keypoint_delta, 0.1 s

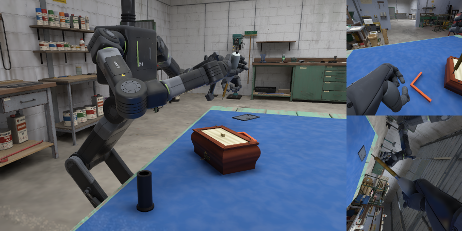R 290 76 1073, 95 10 28, -24 -29 93, 0, tips 18 66 115, 21 78 126, 4 42 122, -12 59 120, -29 66 108. L 287 199 1301, -20 82 -53, -93 0 36, 2, tips 17 -35 106, 18 -59 108, 7 -44 74, -10 -40 66, -21 -39 59. Base. Camera 401, 0 24 97, 100 1 0

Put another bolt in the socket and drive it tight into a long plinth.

R500499500499501501499501501t501518488i500496500m501493496r500500500l501499500 L500500501t500500500i500500500m500500500r500500500l500500500 B496479499
